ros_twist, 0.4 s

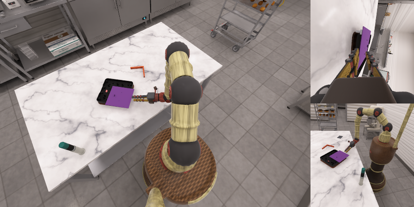R 566 -73 70, 71 64 -29, 8 34 94, 24. Base. Camera 29 146 990, 38 -30 -88, -62 -78 0

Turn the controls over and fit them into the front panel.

twist: {linear: {x: 0.014, y: 0.011, z: 0.051}, angular: {x: -0.64, y: -0.19, z: 0.23}}
gripper: {position: 0.024}
cmd_vel: {linear: {x: 0.000, y: 0.000}, angular: {z: 0.000}}
